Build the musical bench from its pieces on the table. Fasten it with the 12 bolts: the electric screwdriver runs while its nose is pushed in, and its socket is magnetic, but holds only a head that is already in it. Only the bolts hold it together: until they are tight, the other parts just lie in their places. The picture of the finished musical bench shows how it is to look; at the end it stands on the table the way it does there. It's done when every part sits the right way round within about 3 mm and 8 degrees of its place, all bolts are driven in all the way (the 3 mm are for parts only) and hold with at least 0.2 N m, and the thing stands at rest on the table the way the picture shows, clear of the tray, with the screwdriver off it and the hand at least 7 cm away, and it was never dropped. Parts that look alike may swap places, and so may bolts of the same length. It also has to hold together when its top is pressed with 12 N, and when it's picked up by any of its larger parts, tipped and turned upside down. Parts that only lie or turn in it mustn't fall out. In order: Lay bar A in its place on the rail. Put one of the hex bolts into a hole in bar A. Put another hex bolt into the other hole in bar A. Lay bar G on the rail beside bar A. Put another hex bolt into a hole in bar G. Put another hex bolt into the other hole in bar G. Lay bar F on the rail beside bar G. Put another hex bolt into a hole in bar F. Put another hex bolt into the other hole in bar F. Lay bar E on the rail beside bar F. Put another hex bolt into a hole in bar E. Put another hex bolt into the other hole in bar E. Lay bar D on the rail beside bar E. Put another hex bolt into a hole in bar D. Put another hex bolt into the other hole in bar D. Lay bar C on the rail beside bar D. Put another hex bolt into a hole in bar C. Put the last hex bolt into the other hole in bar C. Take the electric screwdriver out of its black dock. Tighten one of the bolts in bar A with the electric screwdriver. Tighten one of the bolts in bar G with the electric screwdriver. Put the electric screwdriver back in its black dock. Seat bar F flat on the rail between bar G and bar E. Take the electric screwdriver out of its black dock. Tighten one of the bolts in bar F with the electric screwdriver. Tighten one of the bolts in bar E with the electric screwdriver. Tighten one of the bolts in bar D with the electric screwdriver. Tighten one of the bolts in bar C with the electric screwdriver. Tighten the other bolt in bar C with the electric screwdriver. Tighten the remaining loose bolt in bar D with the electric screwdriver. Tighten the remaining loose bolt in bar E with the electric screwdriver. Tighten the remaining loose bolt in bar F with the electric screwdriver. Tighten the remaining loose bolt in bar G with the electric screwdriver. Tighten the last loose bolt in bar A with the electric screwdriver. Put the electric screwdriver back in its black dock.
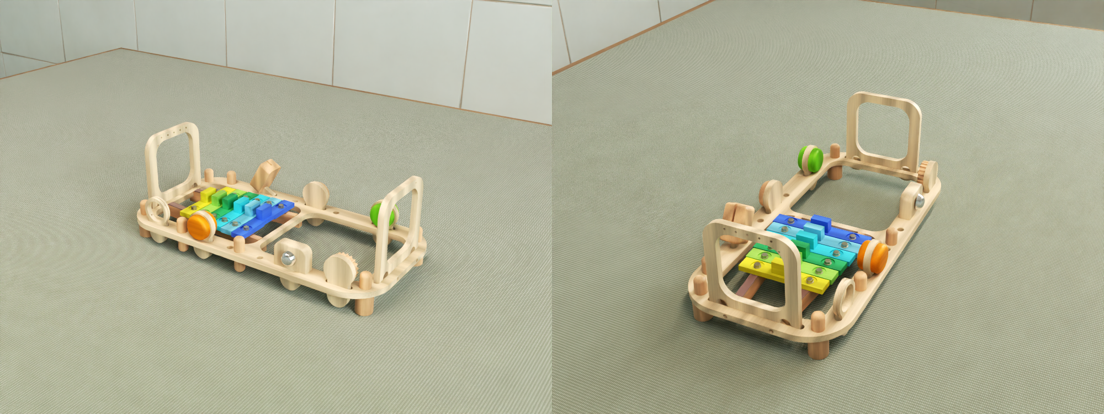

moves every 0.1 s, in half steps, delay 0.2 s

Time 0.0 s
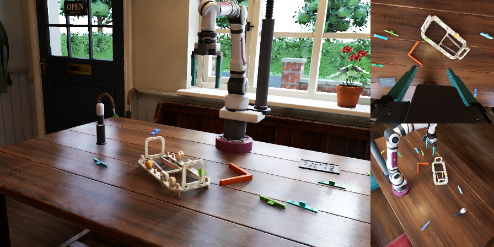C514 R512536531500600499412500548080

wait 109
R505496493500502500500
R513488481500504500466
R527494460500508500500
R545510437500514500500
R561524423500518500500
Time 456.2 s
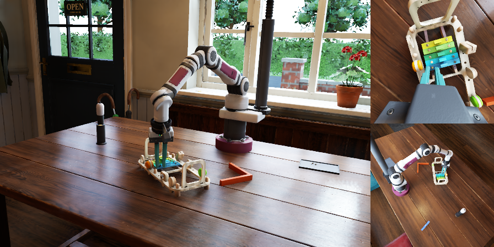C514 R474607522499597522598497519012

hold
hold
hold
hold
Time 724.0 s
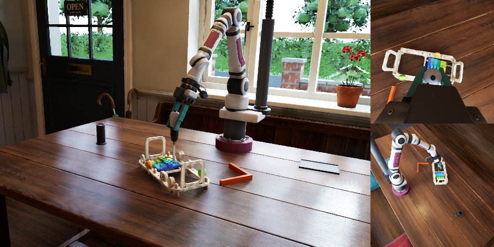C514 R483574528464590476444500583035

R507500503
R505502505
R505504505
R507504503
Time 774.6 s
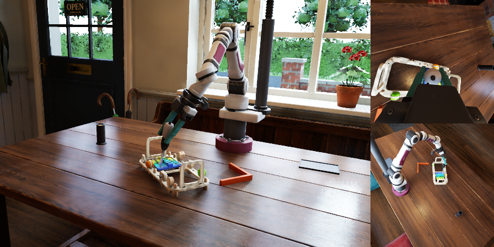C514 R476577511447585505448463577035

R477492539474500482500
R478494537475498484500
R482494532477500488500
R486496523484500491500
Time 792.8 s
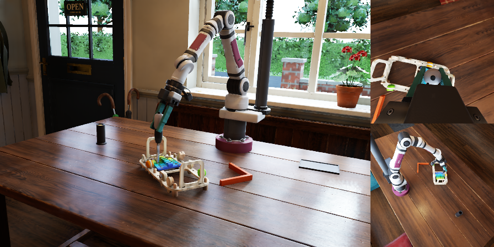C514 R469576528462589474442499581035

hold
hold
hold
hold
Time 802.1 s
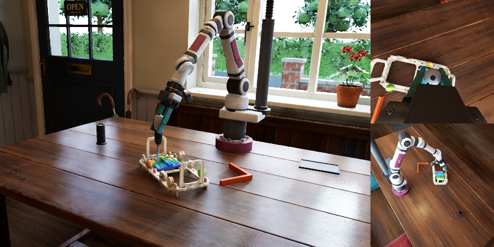C514 R469577528462589474442499581035

hold
hold
R500506500
hold
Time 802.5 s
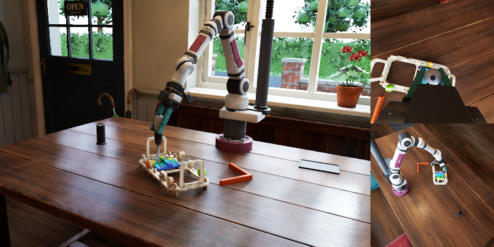C514 R469577528462589474442499581035

hold
R500508502
hold
hold
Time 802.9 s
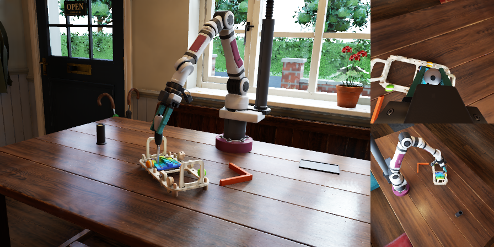C514 R469577528462589474442499581035

hold
hold
hold
hold
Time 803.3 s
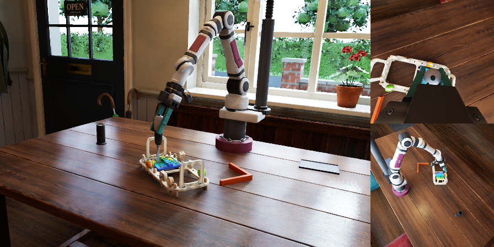C514 R469577528462589474442499581035

hold
R500506500
hold
hold
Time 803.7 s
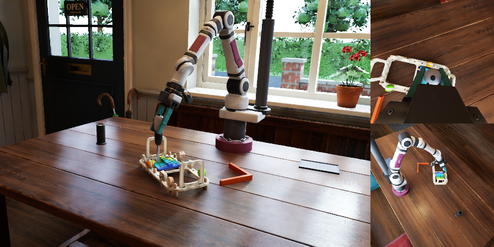C514 R469577528462589474442499581035

hold
hold
hold
hold
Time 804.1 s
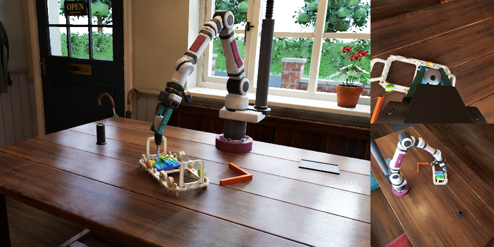C514 R469577528462589474442499581035

hold
R500502500
R500498500
R502498498
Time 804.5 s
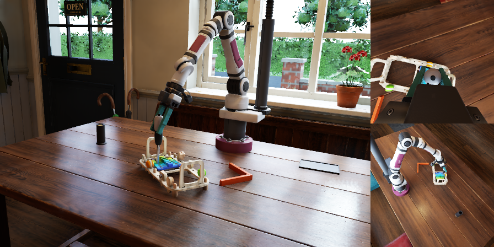C514 R469577528462589474442499581035

R501500496502500502500
R502502491505500503500
R504502487507500505500
R505502483509500506500
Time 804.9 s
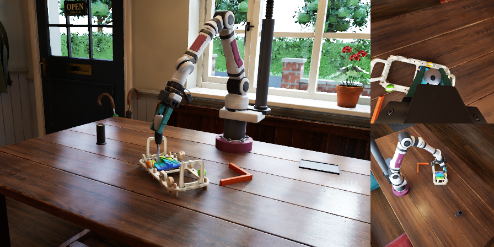C514 R469577528462589475442498581035

R508502480512500508500
R510502478514498510500
R510502476514498510500
R512504475514498510500
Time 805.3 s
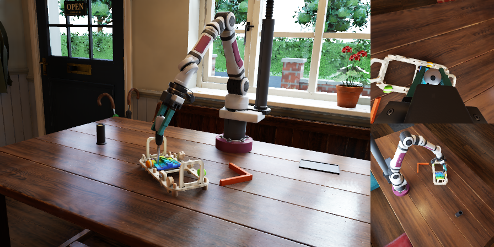C514 R470577525457589484443487581035

R512506475516500509500
R512506475516500509500
R510506478516498507500
R511506482514498508500
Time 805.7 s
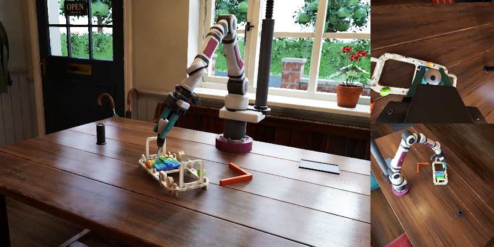C514 R473578520449586498445469577035

R512506486512500508500
R510506488509500506500
R506504491507500503500
R500492500500500498500
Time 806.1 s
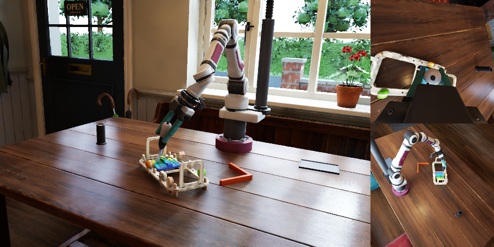C514 R475579517444582507447457573035

R492476512491500494500
R482470526482500489500
R478478535475502484500
R475486539470502481500
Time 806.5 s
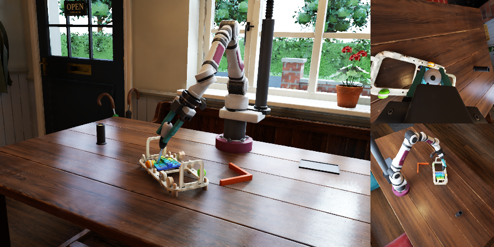C514 R475578517445583506446459573035

R473488540470502481500
R475490539475502484500
R478494535477502486500
R483496528482502489500
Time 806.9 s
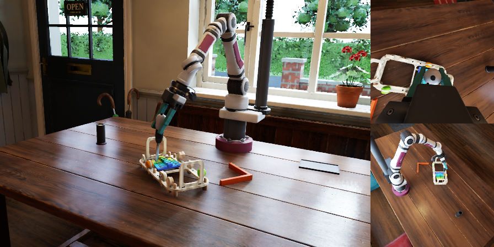C514 R469574525457589486443485581035

R489496518486502492500
R494496509
R497498505498500498500
R500498500
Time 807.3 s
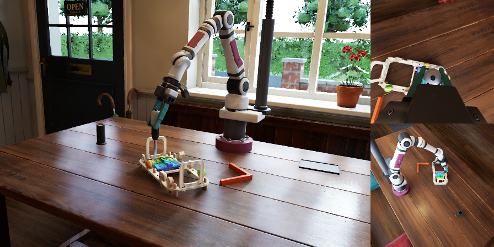C514 R465573530463590475444499583035

hold
hold
hold
hold
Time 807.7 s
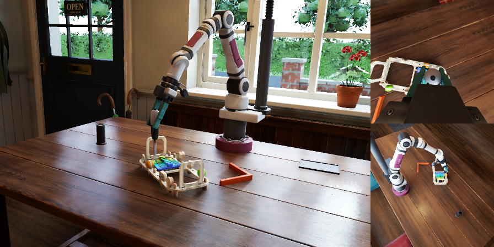C514 R465573531463590475443500582035

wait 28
R500500502
R503504504502498498500
R505506503504496497500
R505506503
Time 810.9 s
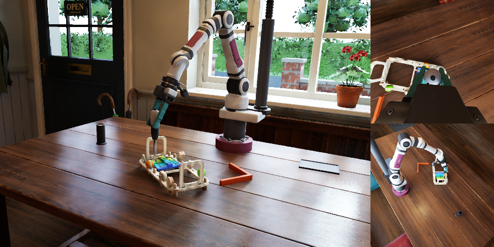C514 R465573531463590475443500582035

R505506503
R502506502
R500504500
R500504500
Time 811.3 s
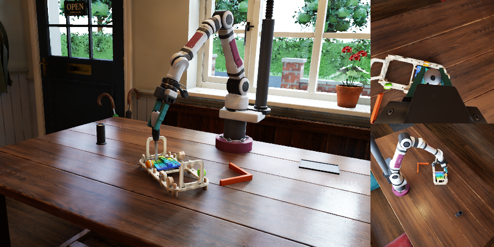C514 R466575531465590476442499581035

hold
R500504502
R500506502
hold
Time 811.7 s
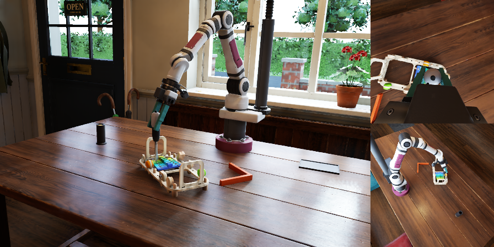C514 R466575531465590476442499581035

R500506500
R500506500
hold
R500506502
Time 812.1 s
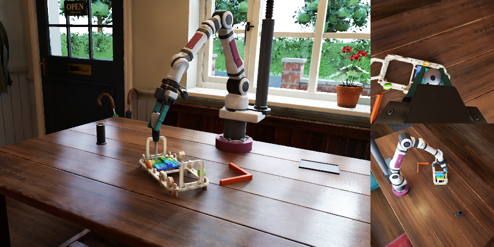C514 R466575531465590476442499581035

hold
hold
hold
hold
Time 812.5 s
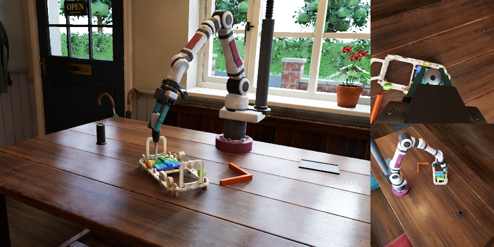C514 R466576531465590475442500581035

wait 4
R500504500
hold
hold
R500506500
hold
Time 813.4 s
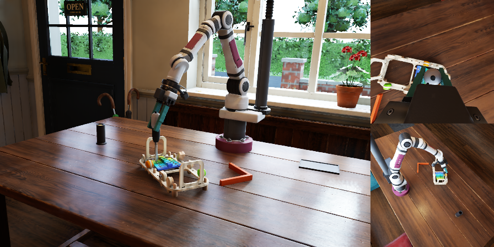C514 R466576531465590475442499581035

hold
hold
R500506500
hold
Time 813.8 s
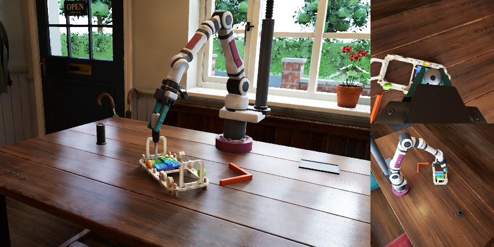C514 R466576531465590476442499581035

hold
hold
R500506502
R500508502
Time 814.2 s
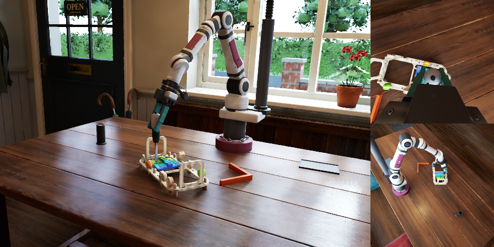C514 R466576531465590476442499581035

hold
hold
hold
hold
